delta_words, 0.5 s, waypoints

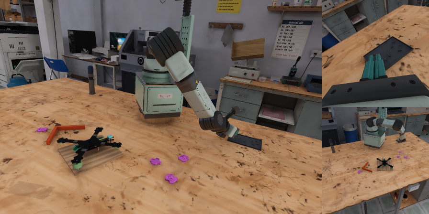R 375 409 778, 71 46 53, 56 10 -82, 6. Camera 1220, 3 37 93, 100 -7 0

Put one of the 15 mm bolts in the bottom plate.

R left 200 up 31 near 40 tipaway 3 cw 28 tipleft 20 close 6
